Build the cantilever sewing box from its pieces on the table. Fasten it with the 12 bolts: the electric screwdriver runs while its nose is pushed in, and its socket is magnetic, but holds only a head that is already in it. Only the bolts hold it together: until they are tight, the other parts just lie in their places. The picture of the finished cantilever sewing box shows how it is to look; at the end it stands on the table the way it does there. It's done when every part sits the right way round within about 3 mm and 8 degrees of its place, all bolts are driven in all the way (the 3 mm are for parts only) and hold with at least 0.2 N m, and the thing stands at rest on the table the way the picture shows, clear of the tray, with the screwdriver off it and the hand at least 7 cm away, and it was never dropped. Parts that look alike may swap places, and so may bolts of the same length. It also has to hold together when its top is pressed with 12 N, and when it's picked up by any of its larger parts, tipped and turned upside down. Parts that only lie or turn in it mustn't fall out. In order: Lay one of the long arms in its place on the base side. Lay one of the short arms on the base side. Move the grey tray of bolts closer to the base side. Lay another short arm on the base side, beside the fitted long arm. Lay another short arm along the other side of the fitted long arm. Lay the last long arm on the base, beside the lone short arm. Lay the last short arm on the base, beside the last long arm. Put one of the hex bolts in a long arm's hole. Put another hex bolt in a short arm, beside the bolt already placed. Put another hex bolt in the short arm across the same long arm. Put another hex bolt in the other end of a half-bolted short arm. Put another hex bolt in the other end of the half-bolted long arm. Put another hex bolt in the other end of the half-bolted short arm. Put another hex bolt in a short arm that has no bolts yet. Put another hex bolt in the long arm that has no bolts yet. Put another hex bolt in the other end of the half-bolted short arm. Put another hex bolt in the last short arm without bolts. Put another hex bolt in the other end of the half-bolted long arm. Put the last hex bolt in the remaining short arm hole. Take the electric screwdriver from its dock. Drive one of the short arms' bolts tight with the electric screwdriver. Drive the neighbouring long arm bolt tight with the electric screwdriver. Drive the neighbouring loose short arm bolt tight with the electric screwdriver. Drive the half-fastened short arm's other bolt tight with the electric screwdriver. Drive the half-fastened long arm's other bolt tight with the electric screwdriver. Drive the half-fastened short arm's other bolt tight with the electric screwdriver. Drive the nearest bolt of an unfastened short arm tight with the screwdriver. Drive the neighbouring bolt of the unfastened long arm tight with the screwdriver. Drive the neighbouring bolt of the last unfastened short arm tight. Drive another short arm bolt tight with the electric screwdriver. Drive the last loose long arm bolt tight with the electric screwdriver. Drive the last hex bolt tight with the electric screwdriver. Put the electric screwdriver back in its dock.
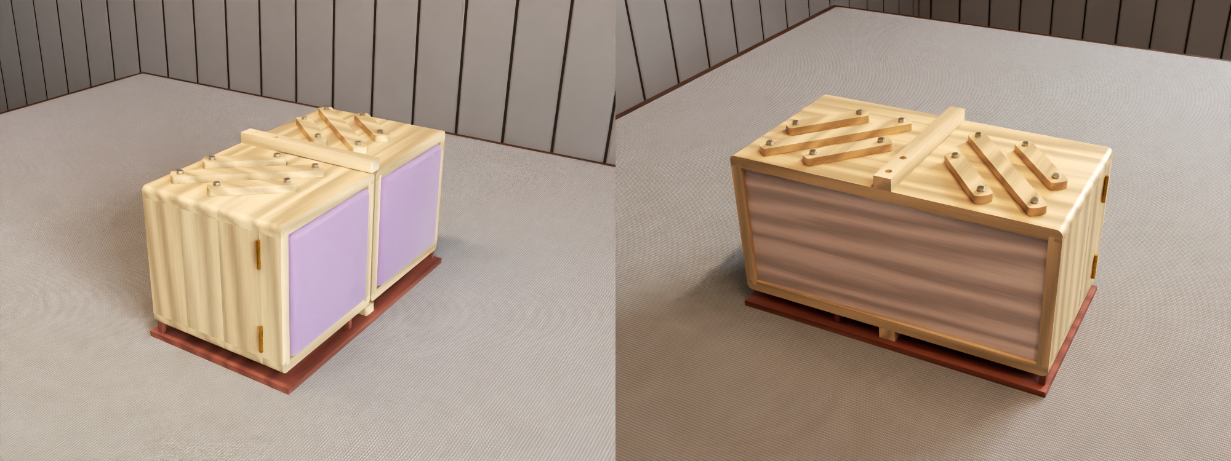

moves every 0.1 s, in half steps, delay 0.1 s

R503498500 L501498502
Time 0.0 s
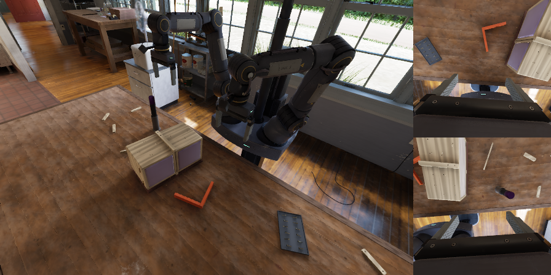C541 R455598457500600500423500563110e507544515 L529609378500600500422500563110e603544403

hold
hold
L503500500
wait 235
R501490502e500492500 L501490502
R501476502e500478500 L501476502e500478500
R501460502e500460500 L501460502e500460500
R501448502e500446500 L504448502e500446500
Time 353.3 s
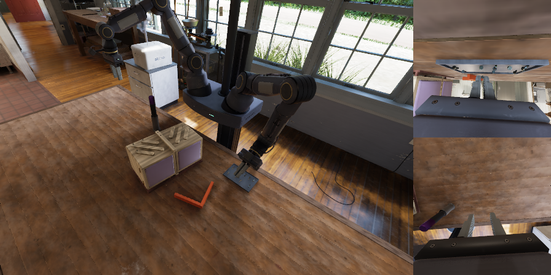C541 R381614493500600500422500563036e438530542 L542676384439553441564490424006e579566401

L441430499475528453500
L438428499476530452500
L436426500476534452500
L438426502478536450500
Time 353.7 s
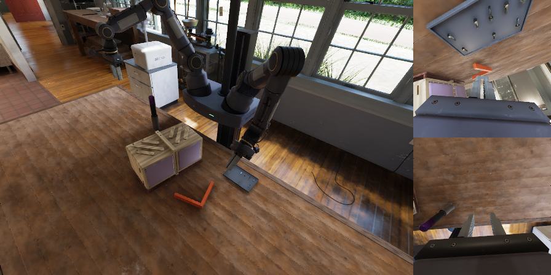C541 R381615493500600500422500563036e438530542 L530661383446562443539459418006e565544414

L438430499479536452500
L438434496480538453500
L435438496480540453500e462444587
L435442499483540454500
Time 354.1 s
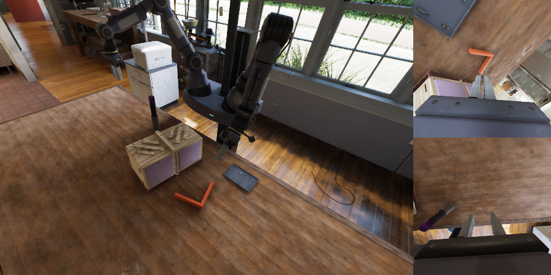C541 R381615493500600500422500563036e438530542 L516647382454571447498439420006e558529433

L433446500484540455500
L431450500484542455500
L425452499484546455500
L421458501487546455500
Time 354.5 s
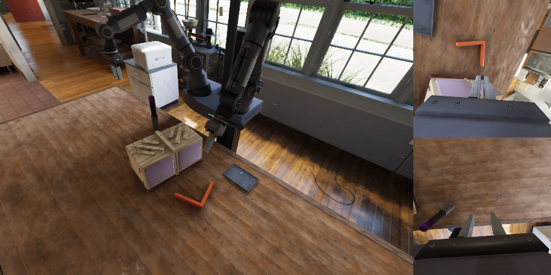C541 R381615493500600500422500563036e438530542 L502636382464579451456439434006e546524447

L422468502490546458500
L419480502491546457500
L415490500493548458500
L411500499493548458500
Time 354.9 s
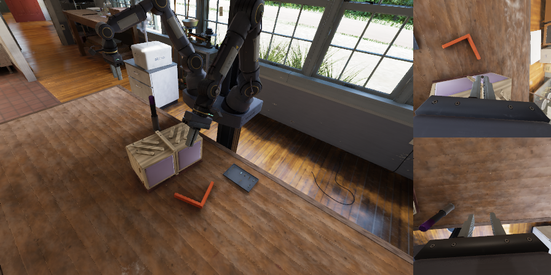C541 R381615493500600500422500563036e438530542 L487631382473585455425452455006e538524451

L409506497494550460500e440534468
L408510498498550462500
L409512497500550463500
L419514499501546467500
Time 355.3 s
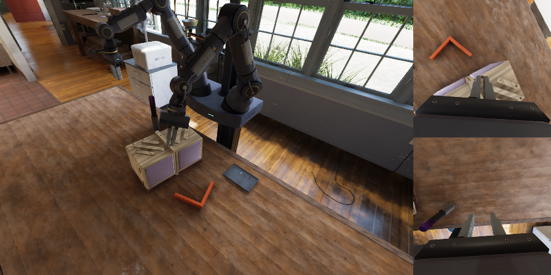C541 R381615493500600500422500563036e438530542 L466632382485591461402480492006e522533444

L431516500500540470500
L456518499501528480500
L477520499502516490500
L494516500500506497500
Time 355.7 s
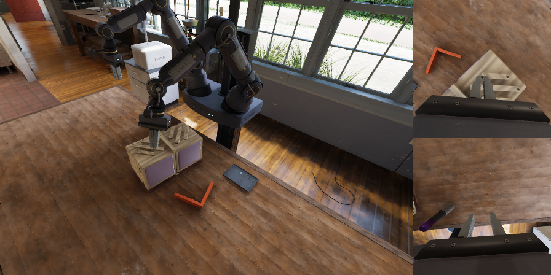C541 R381615494500600500422500563036e438530542 L453636381493593464402499517006e513541440

hold
L503502500
hold
hold
hold
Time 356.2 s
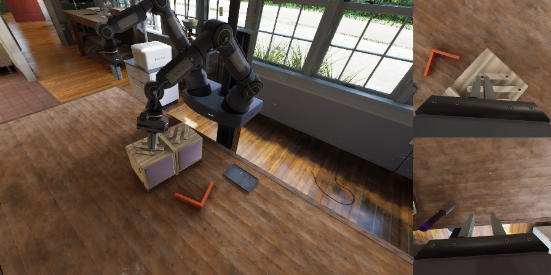C541 R381615494500600500422500563036e438530542 L452638381493593464402500519006e512542439

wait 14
L503502500
L503506500
L503510500
L502510499
L502508499
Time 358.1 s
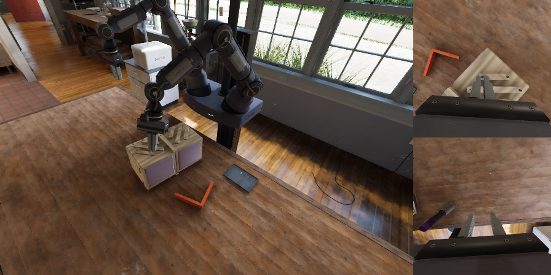C541 R381615494500600500422500563036e438530542 L452639381493593464402500518006e511543439

L502506499
hold
hold
hold
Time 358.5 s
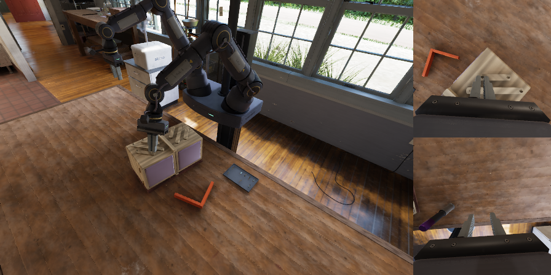C541 R381615494500600500422500563036e438530542 L452640381493593464402499518006e511543439

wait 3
L506502500
L506500500
L504500502
L504500505
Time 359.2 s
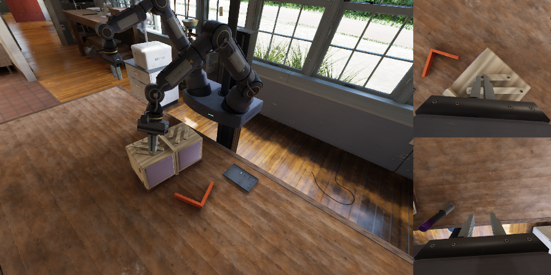C541 R381615494500600500422500563036e438530542 L452640381492593464402499519006e511543439

L503500503
L500500497
L502500499
L503500503
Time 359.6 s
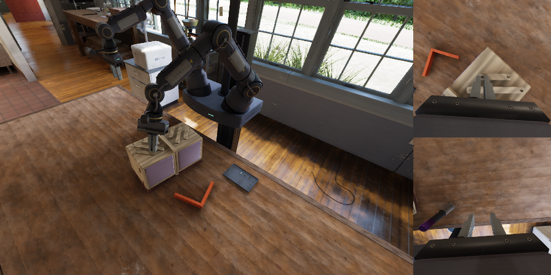C541 R381615494500600500422500563036e438530542 L452640381493593464402500518006e511543439

L501500502
L500500497
L502500499
L503498503
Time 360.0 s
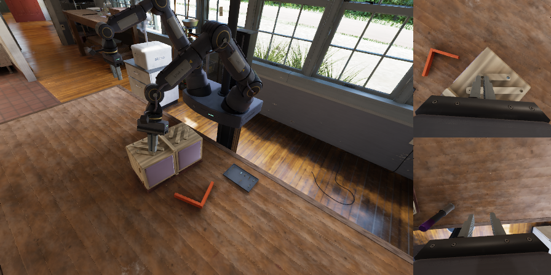C541 R381615494500600500422500563036e438530542 L452640381493593464402500518006e511543439

L501498502
L500498497
L500498497
L500498503
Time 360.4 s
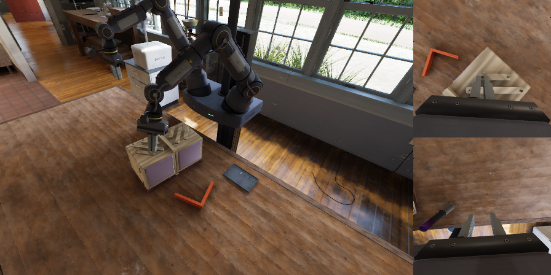C541 R381615494500600500422500563036e438530542 L452640381493593464402500518006e511543439

L503500503
hold
hold
hold
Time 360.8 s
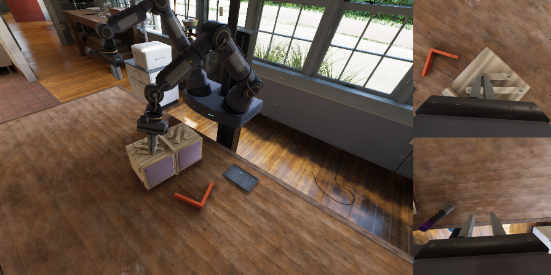C541 R381615494500600500422500563036e438530542 L452640381493593464402499518006e511543439

hold
hold
hold
hold
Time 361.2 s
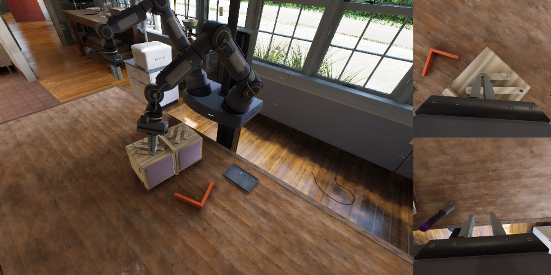C541 R381615494500600500422500563036e438530542 L452640381493593464402499518006e511543439

L504502499
L504504499
hold
L503502500
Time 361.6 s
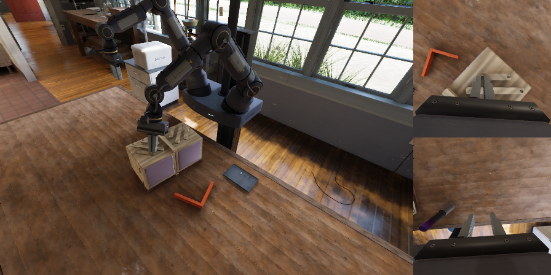C541 R381615494500600500422500563036e438530542 L452641381493593464402499518006e511543439

L503502500
L503502500
L503502500
L503502500
